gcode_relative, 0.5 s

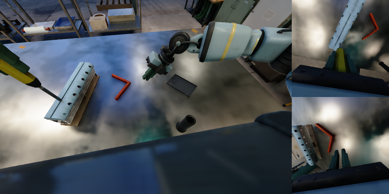R 542 -71 844, 2 61 -79, -1 -79 -61, 10. L 445 280 1044, -1 -1 -100, 0 -100 1, 30. Base. Camera 207 -11 1213, 51 -9 -86, -17 -99 0

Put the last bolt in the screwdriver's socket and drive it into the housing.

T1 G91 G1 X3.4 Y-76.6 Z-20.8 A-22.2 B11.3 C-39.5 S9.8
T2 G91 G1 X0.0 Y0.0 Z0.0 A0.0 B0.0 C0.0 S0.3
